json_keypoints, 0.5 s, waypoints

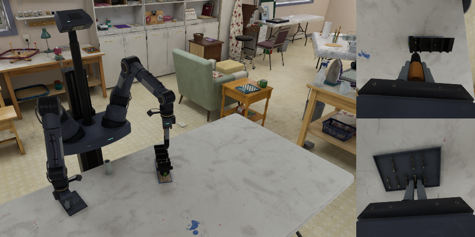R 449 -310 16, 0 0 -100, 100 8 0, 7. L 558 238 298, -1 0 -100, -86 50 1, 28. Base. Camera 1550 -423 1081, -70 52 -50, 59 81 1
{"right": {"points": [449.9, -310.5, 136.4, 435.8, -311.5, 16.5, 463.0, -309.2, 16.4]}, "left": {"points": [559.1, 237.5, 417.5, 537.1, 249.6, 297.7, 578.7, 225.5, 297.4]}, "base": [0.0, 0.0, 0.000]}

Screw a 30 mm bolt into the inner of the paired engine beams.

{"right": {"points": [448.9, -310.5, 134.9, 438.2, -311.1, 15.0, 458.5, -309.5, 14.9]}, "left": {"points": [558.9, 237.6, 414.4, 549.1, 242.6, 294.4, 566.4, 232.5, 294.3]}}
